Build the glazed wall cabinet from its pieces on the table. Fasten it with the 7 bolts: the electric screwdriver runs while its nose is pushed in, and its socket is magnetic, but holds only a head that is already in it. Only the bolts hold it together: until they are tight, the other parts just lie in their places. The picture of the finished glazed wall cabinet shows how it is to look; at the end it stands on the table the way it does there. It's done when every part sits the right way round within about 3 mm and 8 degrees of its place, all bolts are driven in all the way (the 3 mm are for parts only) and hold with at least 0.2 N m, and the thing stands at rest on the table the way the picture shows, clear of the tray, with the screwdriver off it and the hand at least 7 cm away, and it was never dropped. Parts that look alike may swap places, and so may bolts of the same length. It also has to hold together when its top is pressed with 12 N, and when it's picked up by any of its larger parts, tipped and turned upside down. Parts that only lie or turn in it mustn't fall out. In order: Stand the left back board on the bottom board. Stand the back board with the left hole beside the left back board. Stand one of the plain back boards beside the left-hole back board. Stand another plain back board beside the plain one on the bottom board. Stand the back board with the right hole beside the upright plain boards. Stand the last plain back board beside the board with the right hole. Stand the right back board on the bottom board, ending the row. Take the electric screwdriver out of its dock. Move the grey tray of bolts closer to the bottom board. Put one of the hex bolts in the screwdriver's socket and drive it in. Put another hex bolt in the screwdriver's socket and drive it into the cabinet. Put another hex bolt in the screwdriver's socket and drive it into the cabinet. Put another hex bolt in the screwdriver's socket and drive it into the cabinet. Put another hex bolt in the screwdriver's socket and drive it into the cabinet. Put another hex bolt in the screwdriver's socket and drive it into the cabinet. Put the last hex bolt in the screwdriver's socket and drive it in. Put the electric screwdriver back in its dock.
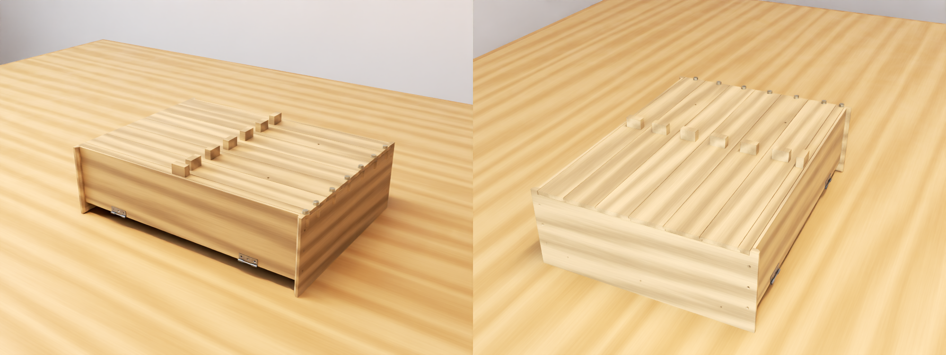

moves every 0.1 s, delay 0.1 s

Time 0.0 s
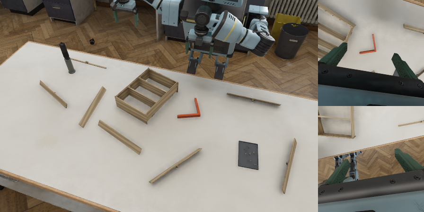C548 R454687570500600500405500532110e451657642 L550702516500600500595500469110e620677503

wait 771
L499500501501499501500
L499501503502497501500
L499501505504496502500e503499500
L497501507505494503500
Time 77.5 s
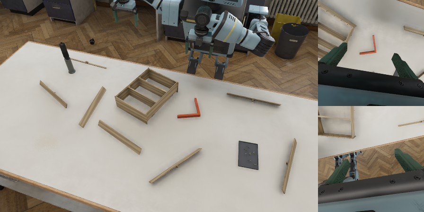C548 R454687570500600500405500532110e451657642 L550702517499600502596502471110e621677502

L497500508506492503500e505498499
L497499510507491503500
L496500511509490503500e507498499
L495501513511488503500e508498499
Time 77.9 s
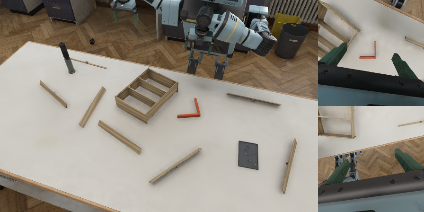C548 R454687570500600500405500532110e451657643 L549702521493599512598509484110e623676502

L494497514513486504500e509497499
L494496516514484504500e510498499
L494495517516482503500e511499499
L493492518518481502500e511498498
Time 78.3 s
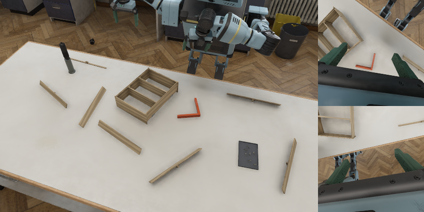C548 R454687570500600500405500532110e451658642 L546702528483594528599515509110e626675502

L492488517520479501500e512498498
L491486517523477500500e514498499
L491485516525476499500e515500499
L490479515526475498500e515498499
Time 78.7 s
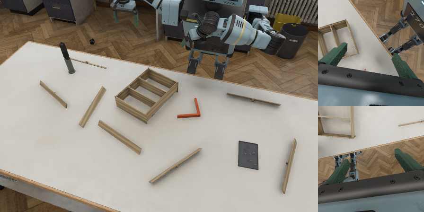C548 R454687570500600500405500532110e451657642 L542696535470582549589507544110e632674501

L490476512529474496500e516498500
L489475508532473494500e517500500
L488472503534472493500e517500500
L488467498536472492500
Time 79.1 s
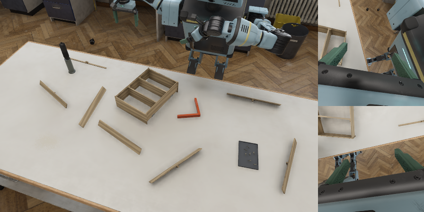C548 R454687570500600500405500532110e451658642 L537686540451558565564474572110e638674501

L488467492539472491500e518500500
L488466486542472490500
L490465479544473489500e520498502
L492468471546474488500
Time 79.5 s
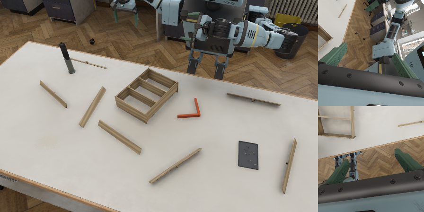C548 R454687570500600500405500532110e451657643 L532671535429526565526424560110e646673501

L494469464548475489500e520498504
L497472458551476489500
L501476453553478490500
L505480449554479491500
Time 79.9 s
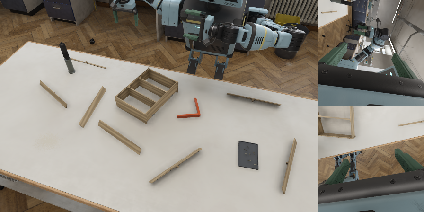C548 R454687570500600500405500532110e451658642 L530657519410499543499400494110e654672503

L509486445555480493500
L514491444556480495500
L518498444558481496500
L522504445558483498500
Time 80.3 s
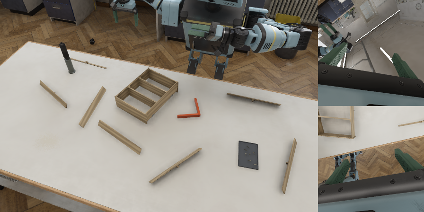C548 R454687570500600500405500532110e451658642 L535652494401487506504440420110e663672505

L526510448557483501500
L530515452557483503500
L532521458556483504500
L534525464554483505500e519500509
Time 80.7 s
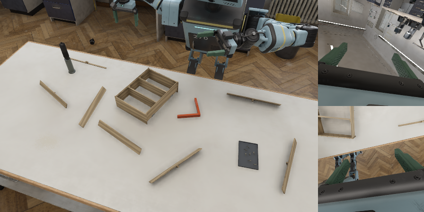C548 R454687570500600500405500532110e451658642 L547658472405495471528522407110e672671509

L534529470553483506500e518499510
L534531477552483507500e517500509
L534534484550483507500e517501509
L534533491547483507500
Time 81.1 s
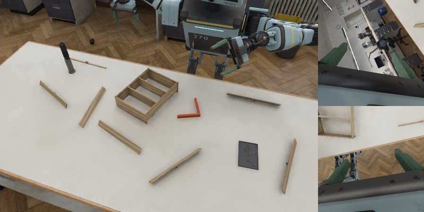C548 R454687570500600500405500532110e451658642 L563671460414519452540583461110e680672513

L532533498545483507500e515502510
L530530504543484507500
L527527509541485506500e513501509
L525525512538485505500
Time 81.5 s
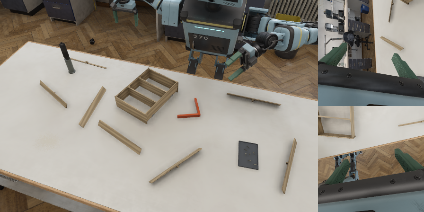C548 R454687570500600500405500532110e451658642 L577685460423543453531590532110e688673517

L523522515536486505500
L521520518534487504500e511503509
L518515519531488504500
L516512520528489503500
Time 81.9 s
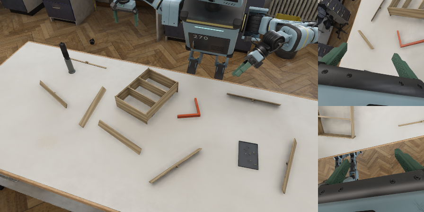C548 R454687570500600500405500532110e451658642 L586694467428560465513560579110e693674521

L515510520525491502500
L513509519523492502500e508501507
L511507517521493502500
L509505516518494501500
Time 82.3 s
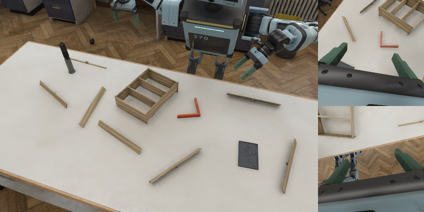C548 R454687570500600500405500532110e451658642 L593698476429568479498527596110e697676524

L507504514515495500500
L506502512512496500500
L505501509510497501500
L504500507507498501500
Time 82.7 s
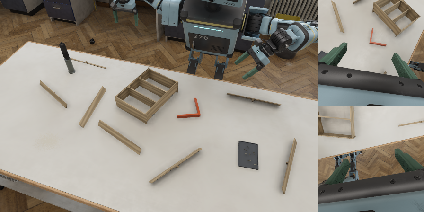C548 R454687570500600500405500532110e451658642 L596700482430571489490506599110e699677526

L502501504504499500500
hold
L500500500501500500500
hold
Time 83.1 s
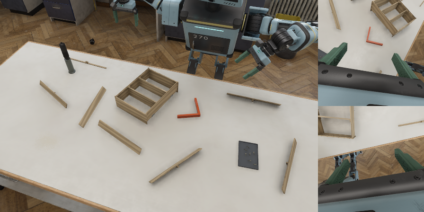C548 R454687570500600500405500532110e451658642 L596700483430571492489500599110e700678526

L500500500
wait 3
R499500501
R498501501
R496502502499501499500
R494502503498501499500e499504506
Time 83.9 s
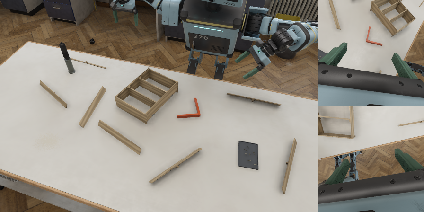C548 R453687570500600500405500532110e451658643 L597700483430571492489500599110e700678526

R493502504498501499500
R492503505498501499500e499506508
R491505506498502498500
R490506506497502498500e498511509
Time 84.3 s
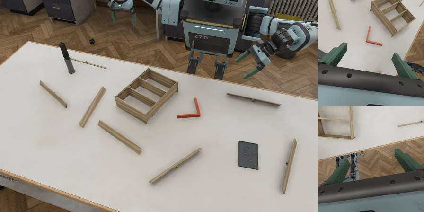C548 R450688572502600497406503533110e450661645 L597700483430571492489500599110e700677526

R488507506497501498500
R488508506497501498500e498513509
R489509505497501497500e498513509
R489510504496500497500e497515508
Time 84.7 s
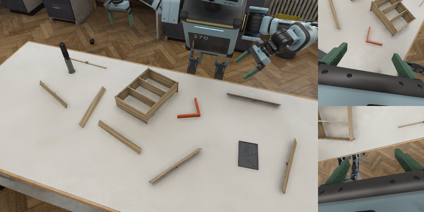C548 R445691574505600492407508535110e449666649 L596700483430571492489500599110e700678526

R489512503496500497500
R489514502497499497500
R490515500497498497500
R492515498496498497500
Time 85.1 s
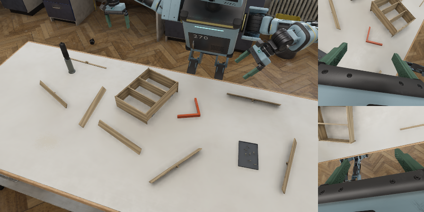C548 R441696576510599486407514534110e446675652 L596700484430571492489500599110e700678526

R493515496496498497500e495519500
R494516493496497497500e493522496
R496517490497495497500e493521493
R497516488497494498500e494519491
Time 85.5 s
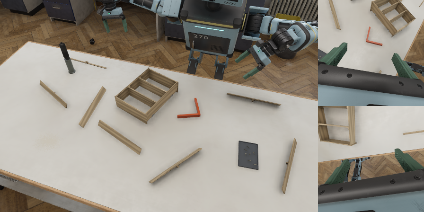C548 R438703574516597481407521530110e444683652 L597700484430571492489500599110e700677526

R499514486497494499500e494518489
R501512484497494500500
R502511482497493500500
R503511480498492500500
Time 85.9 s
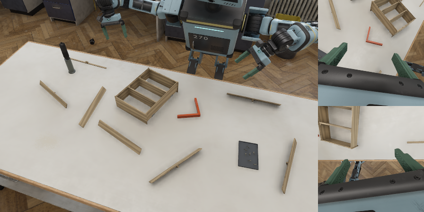C548 R437710568520596478405524520110e442691647 L596700483430571492489500599110e700678526

R504509479498492502500e494512480
R505506478498491503500e495507481
R507504476497489504500e495502479
R510503472497487506500e496499477 Le500501501
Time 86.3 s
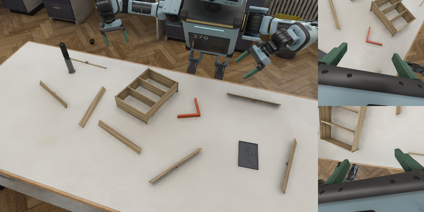C548 R439713559520595478403522507110e439695639 L596700483430571492489500599110e700677526

R513502470497485508500e496497474
R516494465497480511500e496491468
R518491463496478513500e498485466 Le499500501
R516496469498481512500e499487473
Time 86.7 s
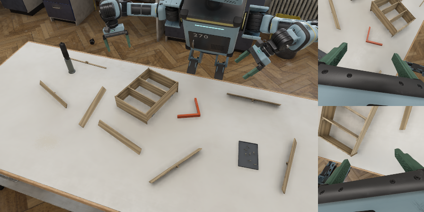C548 R443714547516596478402512484110e437694628 L596699484430571492489500599110e700676527

R514491474498482513500e501485475 Le499504500
R513488476497484513500e502481478
R510491480498485513500e503484481 Le500503500
R510489481499486512500e504481483
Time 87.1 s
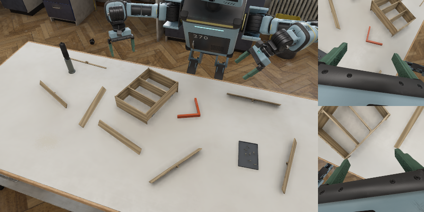C548 R449712535503598478409494459110e438689617 L597700484430571493489499599110e700676527

R508492485500488511500e504484485
R506489486499489511500e505483488
R505491488500491510500
R504490490500492509500e505485491
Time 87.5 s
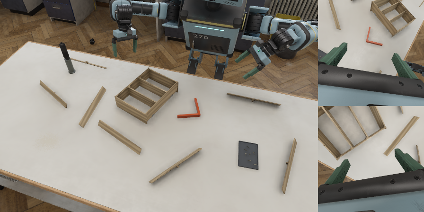C548 R453707527490597476422478442110e439681610 L596700483430571492489500599110e700677527

R503490492500493509500
R502493494500494508500e504487496
R502495495500495506500
R501494496500497505500
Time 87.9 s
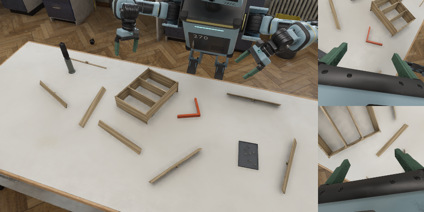C548 R454703524480595475432469434110e441675607 L597700483430571492489500599110e700677527

R500496498500498503500e502494498
R500498499
R501500500500499501500
R500501500
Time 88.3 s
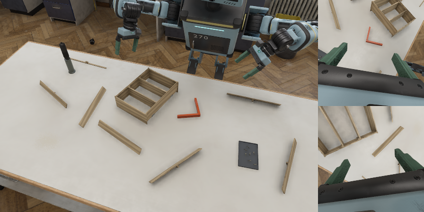C548 R455701523477594474436465432110e442672606 L596700483430571492489500599110e700676527

hold
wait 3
B500499500
B500496500
R500500500 B500492500
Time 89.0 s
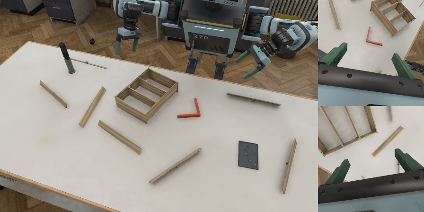C548 R455702523476594474437465431110e442672606 L596700483430571492489500599110e700677527

B499488500
B499485499
B499481499
B499478500
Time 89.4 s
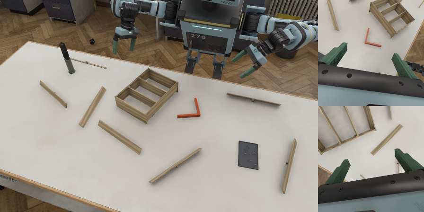C548 R450702524476594474437465431110e438672608 L592700485430571493489500599110e695677528

B499475500
B499473499
B499470499
B499468499
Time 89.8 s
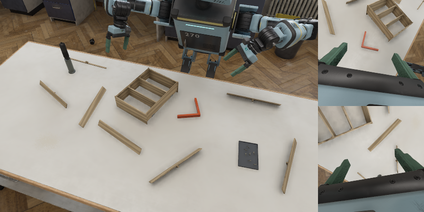C548 R440702528476594474436465431110e428672612 L582700489430571493489500599110e685677532

B499466499
B498464499
B498463500
B498462500
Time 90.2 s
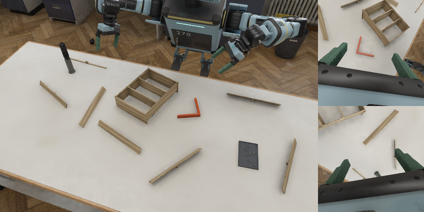C548 R426702534476594474436465432110e414672618 L567700494430571493490500599110e671677537

B499462499
B499462499
B498462499
B498463499
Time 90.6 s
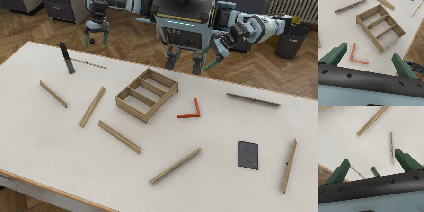C548 R410702540476594474436465432110e398672624 L551700500430571493490500599110e655676543

B498464499
B499465499
B499466499
B499469499
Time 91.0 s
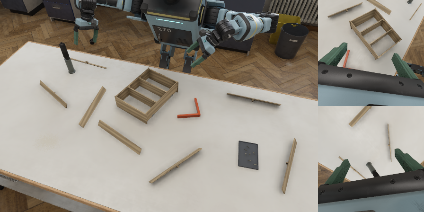C548 R395702547476594474436465432110e383672630 L536700506430571493490500600110e640676548

B498471499
B499474500
B499476500
B499479500
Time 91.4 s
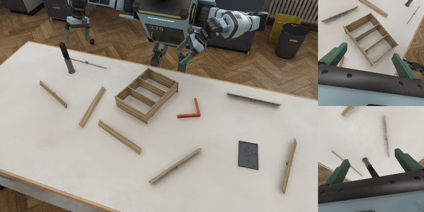C548 R382702552476594474436465432110e371672635 L524700511430571493490500600110e628676553

B499483499
B500487499
B500490500
B500494500
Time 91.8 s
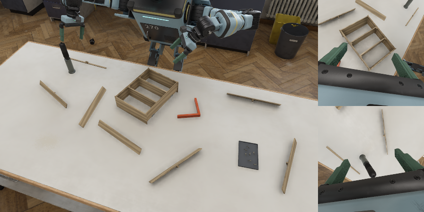C548 R375702555476594474436465432110e364672639 L516700514430571493490500600110e620676556

hold
hold
hold
hold
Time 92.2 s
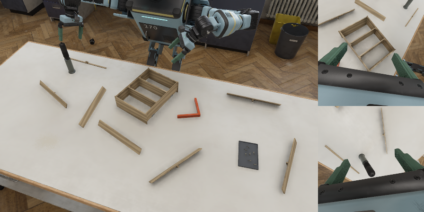C548 R374702555476594474436465432110e362672639 L515700514430571493490500600110e619676556

hold
hold
hold
hold
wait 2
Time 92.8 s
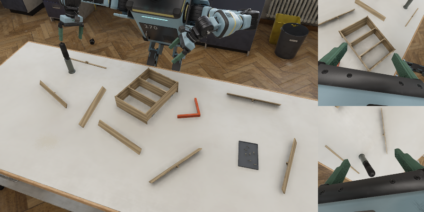C548 R374702555476594475436465432110e362672639 L515700514430571493490500600110e619676556

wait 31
R500501499500500500497
R498507494
R495514487500500500491
R492524479
R490532475500500500494
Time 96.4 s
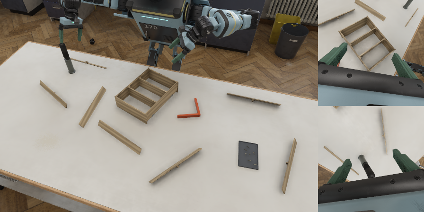C548 R373705553476594475436465432101e362673637 L515700514430571493490500600110e619676556

R490534473
R491533473500500500494
R491532472e505507480
R489532471499500500494
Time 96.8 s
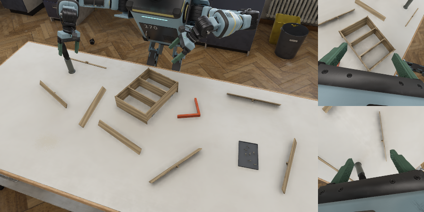C548 R368719541476594475436465432089e363678629 L515700514430571493490500600110e619676556

R488532471
R488533471499500500494
R489534470
R490534470500500500493e512512473
